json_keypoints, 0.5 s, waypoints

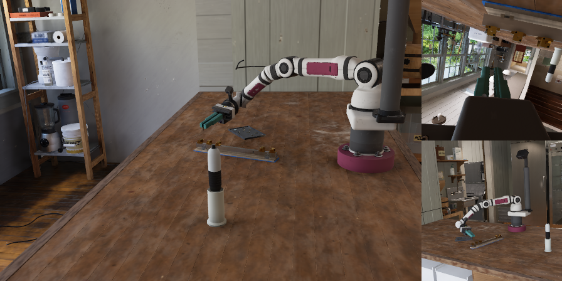R 544 -100 91, 43 88 -18, -90 41 -12, 6. Camera 206 1356 516, 20 -93 -31, -98 -20 -4
{"arm": {"points": [492.1, -205.8, 113.0, 555.4, -105.0, 93.0, 531.8, -94.2, 89.8]}}

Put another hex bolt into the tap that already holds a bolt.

{"arm": {"points": [493.7, -202.4, 83.1, 558.0, -100.7, 73.9, 536.0, -90.1, 70.0]}}
